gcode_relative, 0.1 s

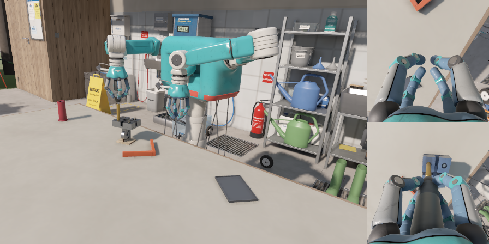R 498 -3 216, 0 0 -100, -96 28 0, 24, tips 0 -18 122, 19 0 122, 0 19 122, -18 0 123. L 391 269 179, 0 0 -100, -34 -94 0, 16, tips 0 15 123, 15 0 123, 0 -15 123, -15 0 123. Base. Camera 1041 986 470, -66 -69 -31, -73 68 6

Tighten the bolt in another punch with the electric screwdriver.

T1 G91 G1 X0.0 Y0.0 Z0.0 A0.0 B0.0 C0.0 S9.4
T2 G91 G1 X0.0 Y0.0 Z0.0 A0.0 B0.0 C0.0 S16.3
